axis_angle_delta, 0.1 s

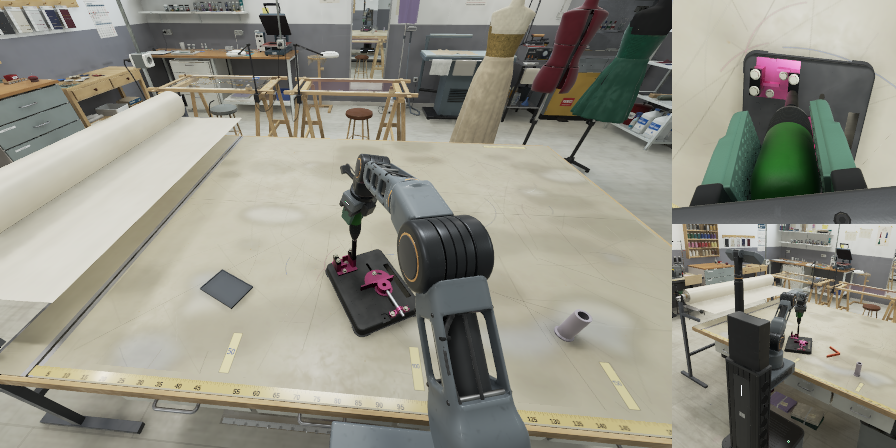R 655 180 1008, 24 22 -95, 68 -73 1, 36. Base. Camera 24 174 1502, 76 7 -64, 9 -100 0

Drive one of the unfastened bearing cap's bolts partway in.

position: 0.0 0.0 -0.4; rotation: -0.35 0.93 -0.08 0.2; gripper: 2.7
base: 0.0 0.0 0.0
